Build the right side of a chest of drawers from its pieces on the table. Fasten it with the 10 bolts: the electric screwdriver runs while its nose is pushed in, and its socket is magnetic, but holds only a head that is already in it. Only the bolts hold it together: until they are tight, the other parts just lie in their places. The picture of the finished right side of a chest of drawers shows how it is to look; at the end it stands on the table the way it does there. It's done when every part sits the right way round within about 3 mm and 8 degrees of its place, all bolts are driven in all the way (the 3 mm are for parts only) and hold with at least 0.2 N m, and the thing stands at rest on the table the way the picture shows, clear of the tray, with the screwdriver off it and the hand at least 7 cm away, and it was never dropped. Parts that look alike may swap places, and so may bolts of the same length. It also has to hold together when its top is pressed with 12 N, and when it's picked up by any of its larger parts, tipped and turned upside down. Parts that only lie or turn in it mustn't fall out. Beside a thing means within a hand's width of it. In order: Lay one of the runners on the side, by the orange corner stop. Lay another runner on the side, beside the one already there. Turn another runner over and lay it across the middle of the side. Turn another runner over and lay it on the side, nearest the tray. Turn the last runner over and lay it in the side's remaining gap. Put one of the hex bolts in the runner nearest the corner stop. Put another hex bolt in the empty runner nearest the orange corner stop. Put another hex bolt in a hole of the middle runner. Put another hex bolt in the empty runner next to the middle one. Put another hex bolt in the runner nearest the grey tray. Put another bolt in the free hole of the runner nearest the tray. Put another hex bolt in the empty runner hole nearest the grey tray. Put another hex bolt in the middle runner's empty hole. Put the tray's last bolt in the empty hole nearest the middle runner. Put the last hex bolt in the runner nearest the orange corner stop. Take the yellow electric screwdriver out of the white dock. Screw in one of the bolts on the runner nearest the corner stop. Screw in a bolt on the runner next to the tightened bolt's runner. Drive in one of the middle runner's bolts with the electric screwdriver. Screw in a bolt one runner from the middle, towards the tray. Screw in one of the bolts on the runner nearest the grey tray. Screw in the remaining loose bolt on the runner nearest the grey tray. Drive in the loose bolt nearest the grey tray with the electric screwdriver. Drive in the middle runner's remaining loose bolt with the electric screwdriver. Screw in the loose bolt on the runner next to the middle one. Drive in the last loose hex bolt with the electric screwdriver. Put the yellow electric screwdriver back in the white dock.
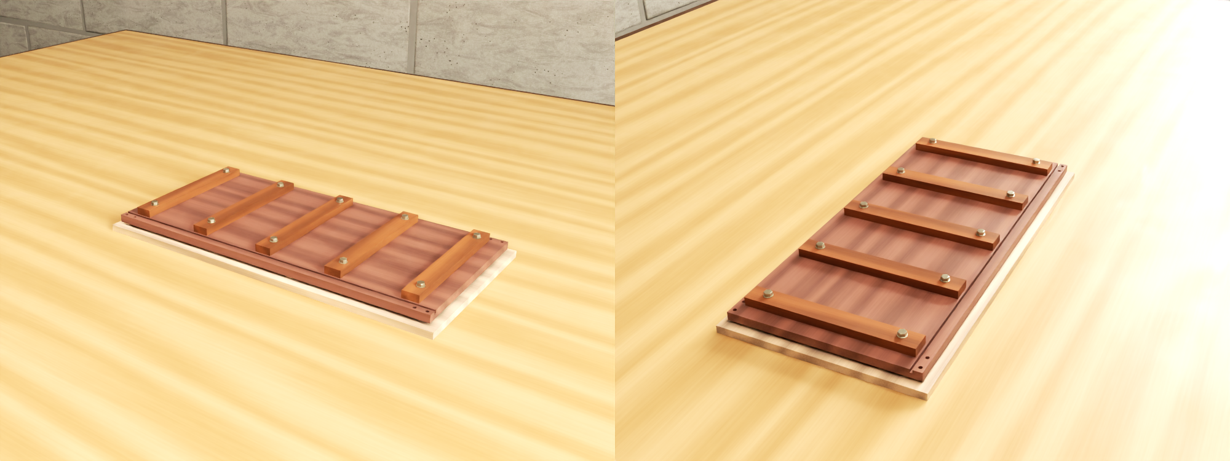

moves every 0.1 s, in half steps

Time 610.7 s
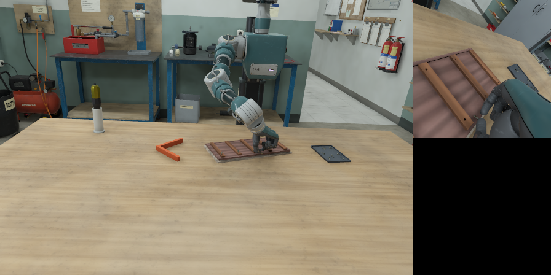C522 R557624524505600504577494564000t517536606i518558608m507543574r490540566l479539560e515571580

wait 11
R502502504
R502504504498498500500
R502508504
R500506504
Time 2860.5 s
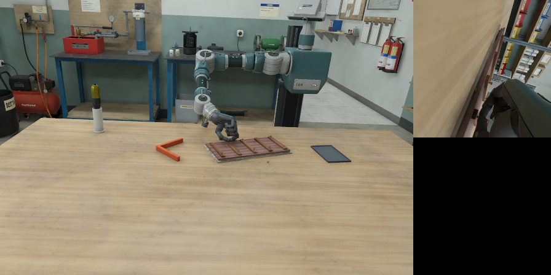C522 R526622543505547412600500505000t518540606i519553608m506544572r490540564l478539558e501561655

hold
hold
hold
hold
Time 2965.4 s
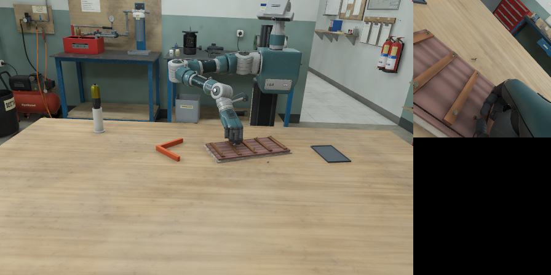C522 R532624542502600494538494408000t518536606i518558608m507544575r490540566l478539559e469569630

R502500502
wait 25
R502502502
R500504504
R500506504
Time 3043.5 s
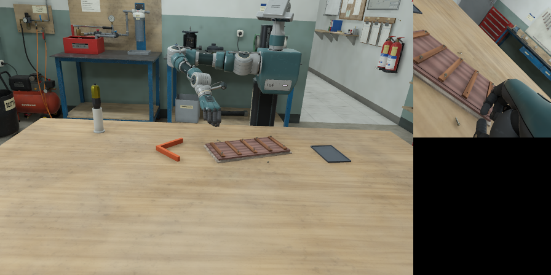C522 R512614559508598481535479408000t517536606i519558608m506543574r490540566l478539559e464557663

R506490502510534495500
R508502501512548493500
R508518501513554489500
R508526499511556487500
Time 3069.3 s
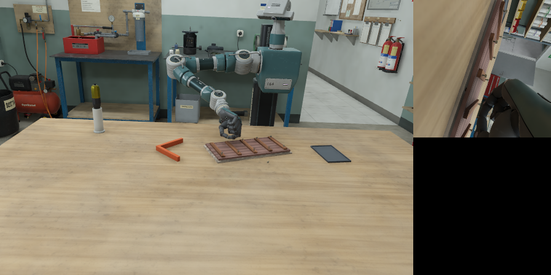C522 R525619543468546417593500464000t518539606i519553608m507543571r490541563l478540557e465567647

R502504500
R504510502
R504512502
R504510502
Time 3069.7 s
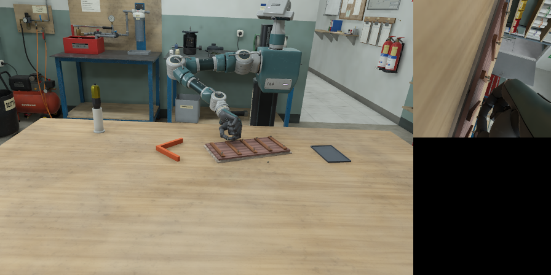C522 R525621543468546417593499464000t518539606i519553608m507543571r490541563l478540557e465568646

R504506502
R504504502
R502502502
hold
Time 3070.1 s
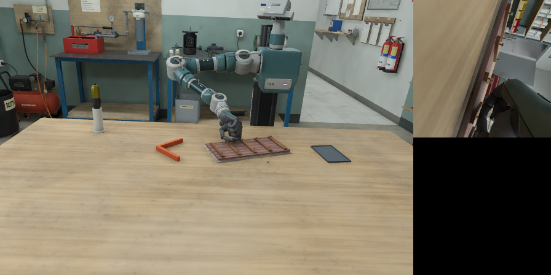C522 R525622543468546417593499464000t518539606i519553608m507543571r490541563l478540557e465569646

hold
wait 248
R500498500
hold
R500500500
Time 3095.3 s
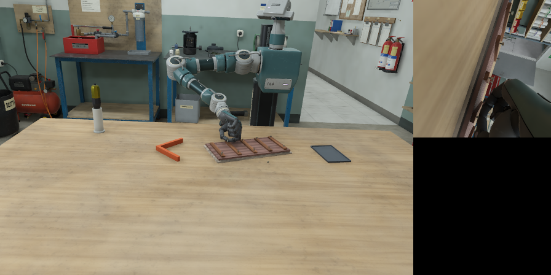C522 R525622542468546417593500464000t518539606i519553608m507543571r490541563l478540557e465568646

R502500502
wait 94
Rl501500501
Rt500498500i500502500m499500501r500500501
Rt500497500i500505500m499500502r500500502l500500502
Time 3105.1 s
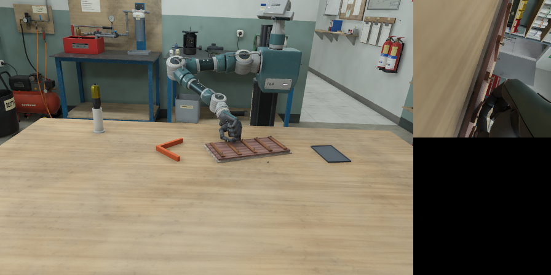C522 R525622542468546417593500464000t518539606i519553608m507543572r490541564l479539558e465569646

Rt500496500i499506500r500500502
Rm500500502
hold
hold
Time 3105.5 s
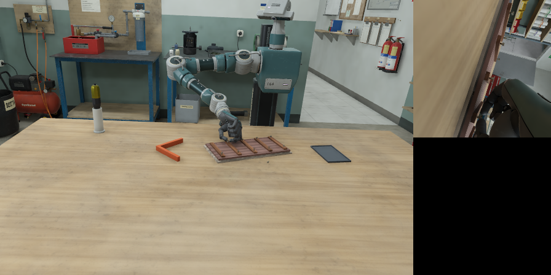C522 R525622542468546417593500464000t518535606i518558608m506543574r490541566l478539559e465569646

R502494500
R502490500
R502486502
R502486502
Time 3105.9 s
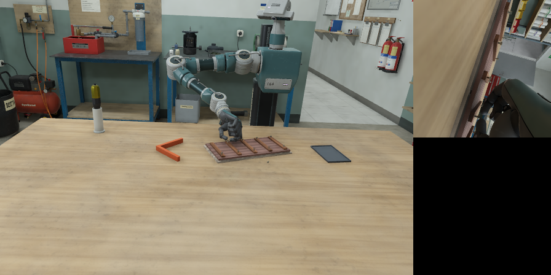C522 R525621542468546417593500464001t518535606i518559608m506543574r490541566l478540559e465568646

R500486502
R500488502
hold
hold
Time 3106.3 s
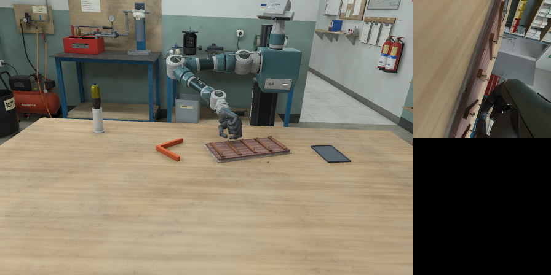C522 R525619543468546417593500463001t518535606i518559608m506543574r490541566l478540559e465567647

hold
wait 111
R504490498
R508474493504498498500
R515460485512498495500
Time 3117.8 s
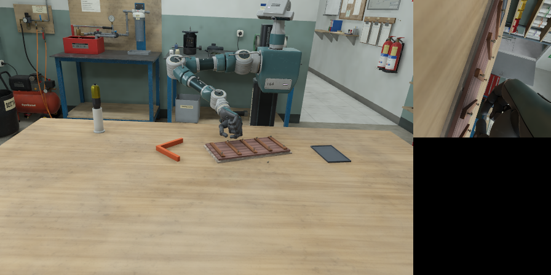C522 R525617542468547418593499464001t518535606i518559608m506543574r490541566l478540559e465567646

R524460476521498491500e504488470
R532466470529498488500
R536472464533498486500
R543482457541498483500
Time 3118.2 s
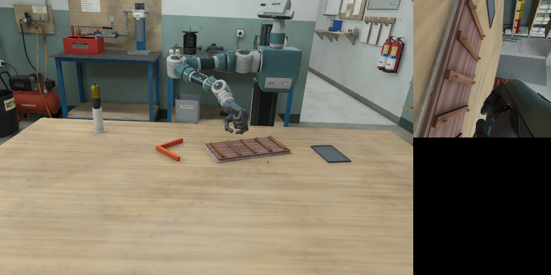C522 R531611536473563427594499465001t518535606i518559608m506543574r490541566l478540559e466565638

R551488448547498479500
R556494444551498477500e537492395
R558500444553498476500t500501500i500499500
R558506442553496476500
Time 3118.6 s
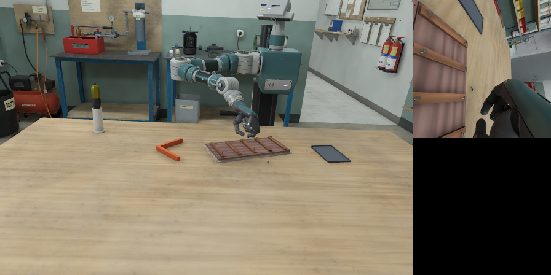C522 R541611526485587453594497466001t518535606i518559608m506543574r490541566l478540559e474565618

R558516442555496476500
R558526442553498476500
R556534444553500476500
R553542446549500479500
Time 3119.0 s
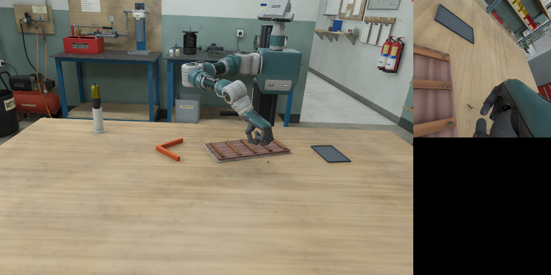C522 R553616515501599488594495466000t518536606i518558608m506543574r490541566l478540559e489568597

R545548453545498481500
R532546468531500488500
R519538483516500493500
R506520496504502498500
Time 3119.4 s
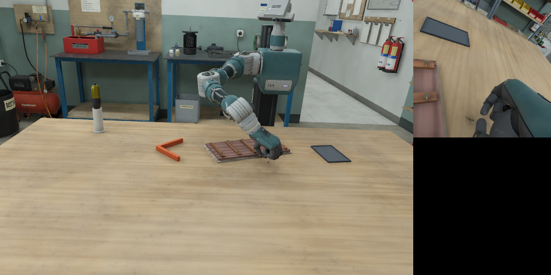C522 R561625509511599512594494466000t518536606i518558608m506543574r490541566l478540559e506574586

hold
R500500502
R502500502500500500500
hold
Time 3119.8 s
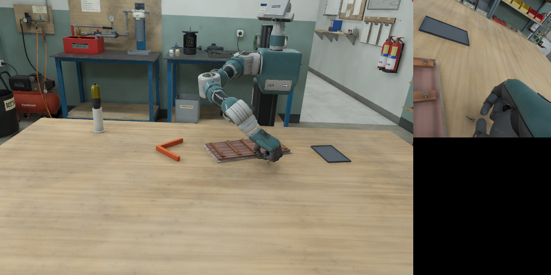C522 R561626509511599512594493465000t518536606i518558608m506543574r490541566l478540559e506574585

hold
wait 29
R500500504
R500502506500502502500
R503502508500504502500
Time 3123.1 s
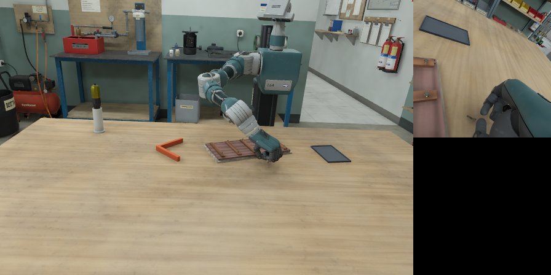C522 R561627509511599512593494465000t518536606i518558608m506543574r490541566l478540559e506575586

R503502510500506500500
R503502510500504500500
R503504510500504500500
R505502510500504500500
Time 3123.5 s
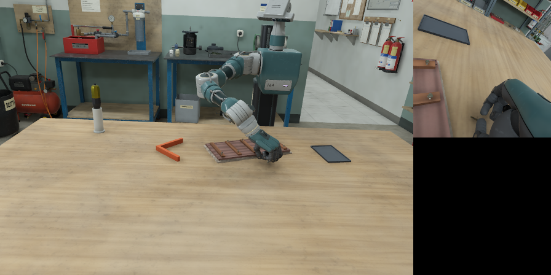C522 R561627511512599512592494462000t518536606i518558608m506543574r490541566l478540559e504575587

R503502510500504500500
R501504508500504502500
R500508506
R502510504
